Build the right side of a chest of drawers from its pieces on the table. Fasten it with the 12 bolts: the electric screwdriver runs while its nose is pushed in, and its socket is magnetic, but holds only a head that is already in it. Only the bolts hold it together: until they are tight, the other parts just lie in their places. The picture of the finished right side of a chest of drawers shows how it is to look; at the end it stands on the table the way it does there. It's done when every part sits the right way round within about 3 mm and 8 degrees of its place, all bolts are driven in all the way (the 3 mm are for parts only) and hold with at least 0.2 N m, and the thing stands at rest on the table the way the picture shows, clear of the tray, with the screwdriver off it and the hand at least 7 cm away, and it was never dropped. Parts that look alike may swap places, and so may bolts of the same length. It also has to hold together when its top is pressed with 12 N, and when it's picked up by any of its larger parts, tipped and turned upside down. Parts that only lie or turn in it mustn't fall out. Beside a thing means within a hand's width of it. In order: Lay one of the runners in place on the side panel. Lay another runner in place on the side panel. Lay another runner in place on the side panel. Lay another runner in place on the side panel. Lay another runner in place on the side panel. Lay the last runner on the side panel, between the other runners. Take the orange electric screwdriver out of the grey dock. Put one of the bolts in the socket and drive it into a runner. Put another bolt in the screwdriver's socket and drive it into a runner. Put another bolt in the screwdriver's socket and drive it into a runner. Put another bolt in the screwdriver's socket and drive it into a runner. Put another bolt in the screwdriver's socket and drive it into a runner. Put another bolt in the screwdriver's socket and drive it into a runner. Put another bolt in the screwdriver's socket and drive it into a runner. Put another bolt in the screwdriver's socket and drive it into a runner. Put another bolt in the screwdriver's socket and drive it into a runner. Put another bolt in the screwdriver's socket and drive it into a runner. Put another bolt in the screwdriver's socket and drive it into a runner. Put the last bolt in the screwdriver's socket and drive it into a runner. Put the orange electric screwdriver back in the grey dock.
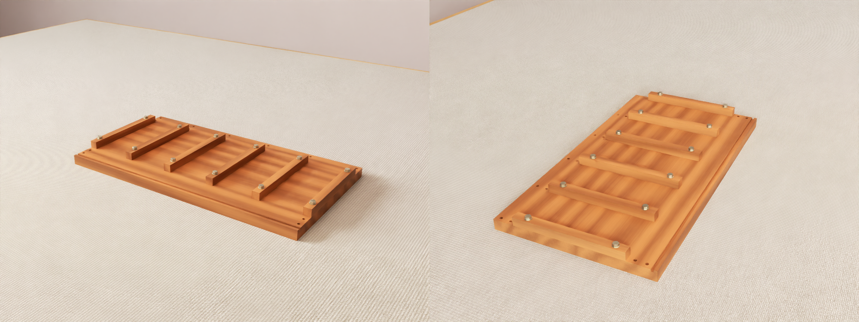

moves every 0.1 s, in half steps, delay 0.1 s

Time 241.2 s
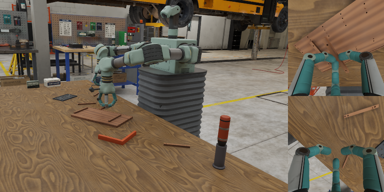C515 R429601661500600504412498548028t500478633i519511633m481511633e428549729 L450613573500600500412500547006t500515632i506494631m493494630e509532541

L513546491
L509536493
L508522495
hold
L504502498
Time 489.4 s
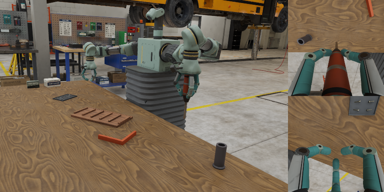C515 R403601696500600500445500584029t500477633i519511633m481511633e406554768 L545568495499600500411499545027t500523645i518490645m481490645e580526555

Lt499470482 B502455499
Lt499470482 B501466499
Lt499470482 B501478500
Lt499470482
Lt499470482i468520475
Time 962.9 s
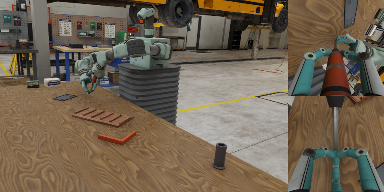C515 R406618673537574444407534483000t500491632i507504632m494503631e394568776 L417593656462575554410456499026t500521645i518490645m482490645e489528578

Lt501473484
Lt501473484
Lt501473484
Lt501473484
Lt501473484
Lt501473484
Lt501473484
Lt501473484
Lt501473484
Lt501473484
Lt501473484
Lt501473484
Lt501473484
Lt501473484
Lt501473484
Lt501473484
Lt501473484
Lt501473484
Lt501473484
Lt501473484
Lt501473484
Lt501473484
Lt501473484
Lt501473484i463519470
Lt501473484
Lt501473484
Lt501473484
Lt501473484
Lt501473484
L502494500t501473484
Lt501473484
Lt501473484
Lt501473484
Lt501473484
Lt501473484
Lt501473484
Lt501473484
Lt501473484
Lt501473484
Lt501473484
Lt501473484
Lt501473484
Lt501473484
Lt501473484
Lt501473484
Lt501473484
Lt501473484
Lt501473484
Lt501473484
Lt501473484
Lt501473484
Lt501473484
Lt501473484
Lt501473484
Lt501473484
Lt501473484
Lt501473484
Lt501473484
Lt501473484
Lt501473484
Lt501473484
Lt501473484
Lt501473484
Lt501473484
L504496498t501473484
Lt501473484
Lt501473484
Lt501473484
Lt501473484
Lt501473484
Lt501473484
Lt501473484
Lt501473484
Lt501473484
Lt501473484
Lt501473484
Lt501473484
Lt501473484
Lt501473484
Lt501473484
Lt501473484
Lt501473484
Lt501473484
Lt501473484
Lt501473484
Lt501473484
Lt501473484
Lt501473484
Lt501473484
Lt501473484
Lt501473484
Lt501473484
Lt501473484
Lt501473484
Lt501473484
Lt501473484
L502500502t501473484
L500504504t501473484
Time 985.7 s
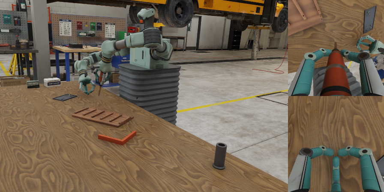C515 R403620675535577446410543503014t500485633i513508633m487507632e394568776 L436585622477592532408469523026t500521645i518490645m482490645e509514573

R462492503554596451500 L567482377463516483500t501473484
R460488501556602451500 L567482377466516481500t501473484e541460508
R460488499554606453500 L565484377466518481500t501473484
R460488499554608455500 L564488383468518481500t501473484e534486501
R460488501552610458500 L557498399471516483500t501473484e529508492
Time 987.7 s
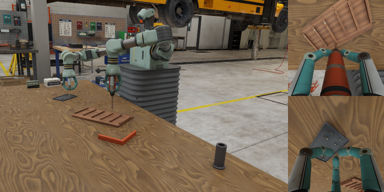C515 R369615676507599488593489464014t500485633i513508633m487507632e387560751 L456589584498600499411499546026t500521645i518490645m482490645e524511571

R464496501522618504500 Lt501473484
R468502501518604506500 Lt501473484
R476510500514582505500 Lt501473484
R482514502508556505500 Lt501473484
R492514501506532503500 L502494502t501473484
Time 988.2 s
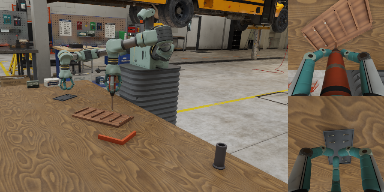C515 R362615676501600498549498413014t500485633i513508633m487507632e387559743 L456589584498600499411499546026t500521645i518490645m482490645e524511571

Re501500488 Lt501473484
Lt501473484
Lt501473484
Lt501473484
R502498502 Lt501473484
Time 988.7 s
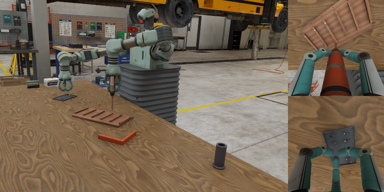C515 R361617676500600501537501407014t500485633i513508633m487507632e387560742 L456589584498600499411499546026t500521645i518490645m482490645e524511571

Lt501473484
Lt501473484
Lt501473484
Lt501473484
Lt501473484
Lt501473484
Lt501473484
Lt501473484
Lt501473484
Lt501473484
Lt501473484
Lt501473484
Lt501473484
Lt501473484
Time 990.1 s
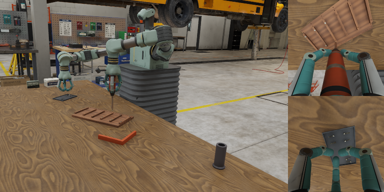C515 R361617676500600501537501407014t500485633i513508633m487507632e387560742 L456589584498600499411499546026t500521645i518490645m482490645e524511571

Lt501473484
Lt501473484
Lt501473484
Lt501473484
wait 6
Lt501473484
Lt501473484m537518471
Lt501473484
hold
hold
hold
L502496502
L500498502
L498500500
L496504498
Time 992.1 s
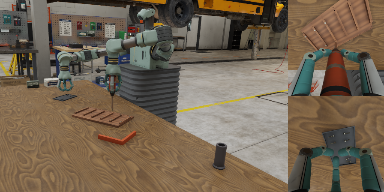C515 R361617676500600501537501407014t500485633i513508633m487507632e387560742 L456589584498600499411499546026t500521645i518490645m482490645e524511571

L496506498
L496506498
hold
L500500502
hold
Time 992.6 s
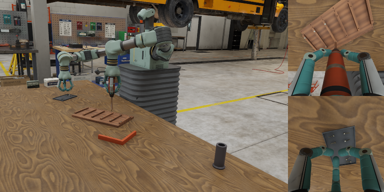C515 R361617676500600501537501407014t500485633i513508633m487507632e387560742 L455591583498600499411499546026t500521645i518490645m482490645e523512570

hold
hold
hold
hold
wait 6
Lt501473484
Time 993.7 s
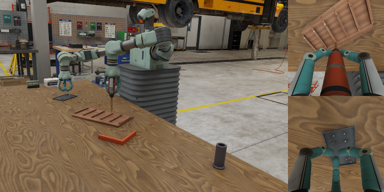C515 R361617676500600501537501407014t500485633i513508633m487507632e387560742 L455591583498600499411499546026t500521645i518490645m482490645e523512570

Lt501473484
Lt501473484
Lt501473484
Lt501473484
Lt501473484
Lt501473484
Lt501473484
Lt501473484
Lt501473484
Lt501473484
Lt501473484
Lt501473484
Lt501473484
Lt501473484
Lt501473484
Lt501473484
Lt501473484
L500500500t501473484
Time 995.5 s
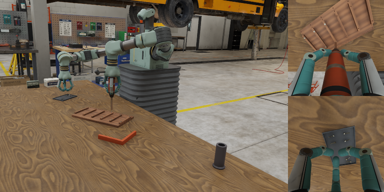C515 R361617676500600501537501407014t500485633i513508633m487507632e387560742 L455591583498600499411499546026t500521645i518490645m482490645e523512570

L500504500t501473484
Lt501473484
L502502502t501473484
Lt501473484
L502496504t501473484
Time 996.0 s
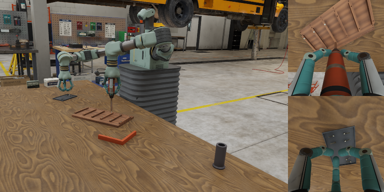C515 R361617676500600501537501407014t500485633i513508633m487507632e387560742 L455592583498600499411499546026t500521645i518490645m482490645e522512570

Lt501473484
Lt501473484
Lt501473484
Lt501473484
Lt501473484
Lt501473484
L502498502t501473484
L502502502t501473484
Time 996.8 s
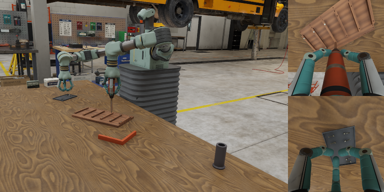C515 R361617676500600501537501407014t500485633i513508633m487507632e387560742 L455592583498600499411499546026t500521645i518490645m482490645e522512570

L502506502t501473484
L502506502t501473484
L502504502t501473484
Lt501473484
Lt501473484
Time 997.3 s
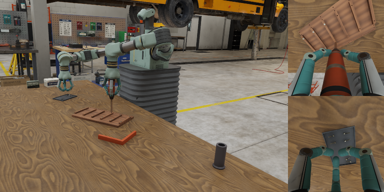C515 R361617676500600501537501407014t500485633i513508633m487507632e387560742 L455594583498600499411499546025t500521645i518490645m482490645e522513570

Lt501473484
Lt501473484
Lt501473484
Lt501473484
Lt501473484
L502498502t501473484
L502502502t501473484
L502506502t501473484
L502510502t501473484
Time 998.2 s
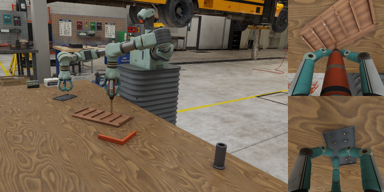C515 R361617676500600501537501407014t500485633i513508633m487507632e387560742 L455594583498600499411499546025t500521645i518490645m482490645e522513570

L502512502t501473484
Lt501473484
L502510502t501473484
Lt501473484
Lt501473484
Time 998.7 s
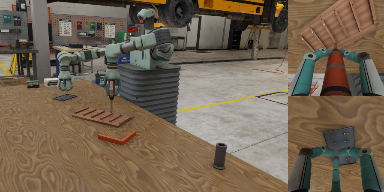C515 R361617676500600501537501407014t500485633i513508633m487507632e387560742 L455595583498600499411499546025t500521645i518490645m482490645e522514570

Lt501473484
Lt501473484
Lt501473484
Lt501473484
Lt501473484
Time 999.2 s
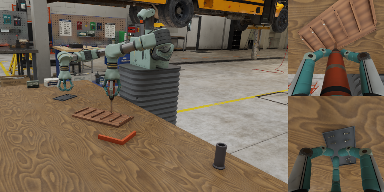C515 R361617676500600501537501407014t500485633i513508633m487507632e387560742 L455595583498600499411499546025t500521645i518490645m482490645e522514570

L502506502t501473484
Lt501473484
Lt501473484
L504506502t501473484
Lt501473484
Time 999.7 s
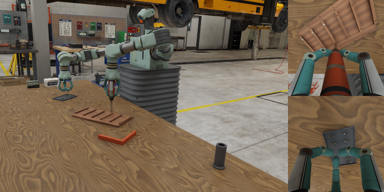C515 R361617676500600501537501407014t500485633i513508633m487507632e387560742 L455596583498600499411499546025t500521645i518490645m482490645e522514570

L504506502t501473484
Lt501473484
L504506502t501473484
Lt501473484
L504508502t501473484
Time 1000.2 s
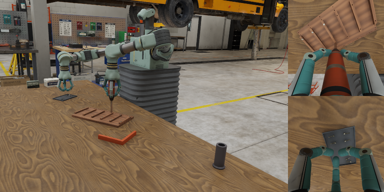C515 R361617676500600501537501407014t500485633i513508633m487507632e387560742 L455596583498600499411499546025t500521645i518490645m482490645e522514570

L502508502502498500500t501473484
Lt501473484
Lt501474484
Lt501474484
L504506502t501474484
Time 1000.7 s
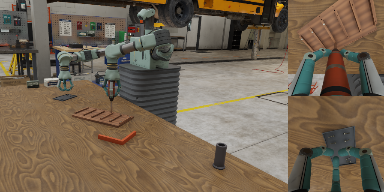C515 R361617676500600501537501407014t500485633i513508633m487507632e387560742 L455596583498600499411499545025t500521645i518490645m482489645e522515570

Lt501474484
L504506502t501474484
Lt501474484
Lt501474484
Lt501474484
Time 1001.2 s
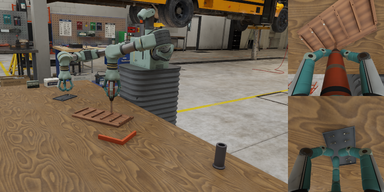C515 R361617676500600501537501407014t500485633i513508633m487507632e387560742 L455596583498600499411498545025t500521645i518490645m482489645e522515570

L504506502t501474484
Lt501474484
Lt501474484
Lt501474484
L502506502t501474484
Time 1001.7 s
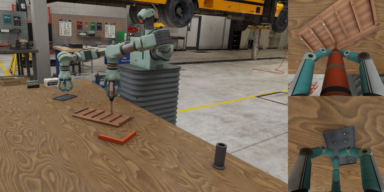C515 R361617676500600501537501407014t500485633i513508633m487507632e387560742 L455596583498600499411498545025t500521645i518490645m482489645e522515570

Lt501474484
Lt501474484
Lt501474484
L504506502t501474484
Lt501474484
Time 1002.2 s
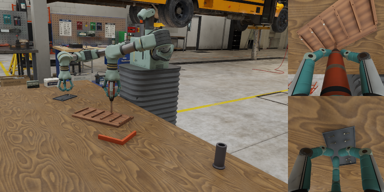C515 R361617676500600501537501407014t500485633i513508633m487507632e387560742 L455597583498600499411498545025t500521645i518490645m482489645e522515570

Lt501474484
Lt501474484m537517470
Lt501474484
L502506502t501474484i464520470
Lt501474484
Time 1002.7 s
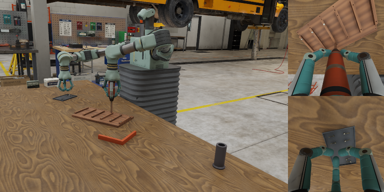C515 R361617676500600501537501407014t500485633i513508633m487507632e387560742 L455597583498600499411498545025t500521645i517489645m482490645e522515570

Lt501474484m537517471
Lt501474484
Lt501474484
Lt501474484
Lt501474484
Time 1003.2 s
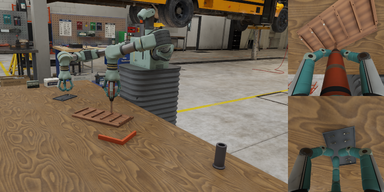C515 R361617676500600501537501407014t500485633i513508633m487507632e387560742 L455597583498600499411498545025t500521645i517489645m482490645e522515570

Lt501474484
L504502502t501474484
L504496504t501474484i464521470
L504492502t501474484
L504492500504500502500t501474484
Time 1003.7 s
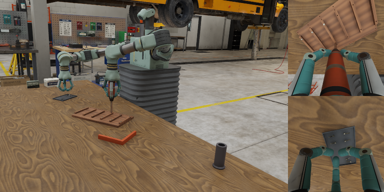C515 R361617676500600501537501407014t500485633i513508633m487507632e387560742 L455597583498600499411498545025t500521645i517490645m482490645e522515570

L506494495508500505500t501474484m537516471
L511494491513500509500t501474484
L513496485517502512500t501474484
L516498481521500514500t501474484
L516498481521502514500t501474484
